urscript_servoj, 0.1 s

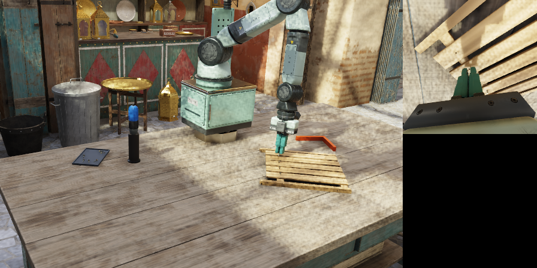R joints -29 50 -12 129 13 2 71, 351 45 51, 7 -14 -99, 90 44 0, 6. Camera 1391 -1048 645, -77 54 -35, 56 83 4
servoj([-0.4987, 0.8655, -0.2167, 2.2437, 0.2330, 0.0302, 1.2430])
rq_move(238)

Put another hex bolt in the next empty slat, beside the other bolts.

servoj([-0.5043, 0.8749, -0.2124, 2.2434, 0.2379, 0.0222, 1.2473])
rq_move(255)
